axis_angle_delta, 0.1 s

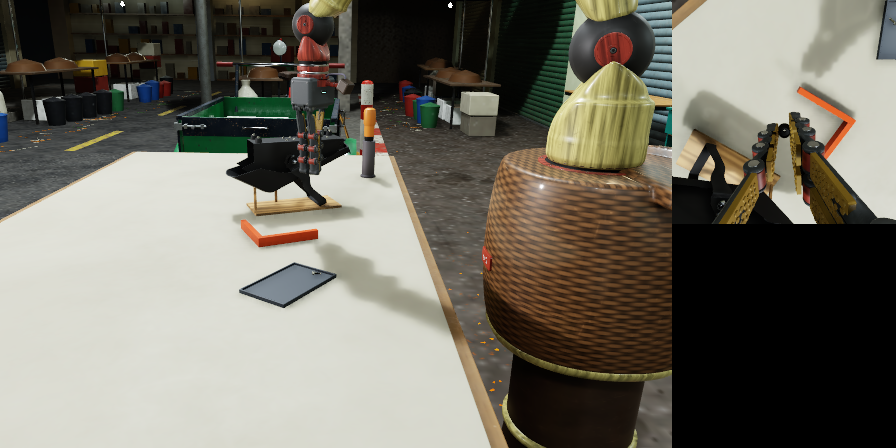R 540 -181 152, 0 0 -100, 51 86 0, 13. Base. Camera 461 969 400, 2 -95 -31, -100 -3 1

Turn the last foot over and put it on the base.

position: -0.3 -1.7 2.7; rotation: 0.00 0.00 -1.00 20.5; gripper: 0.8
base: 0.0 0.0 0.0
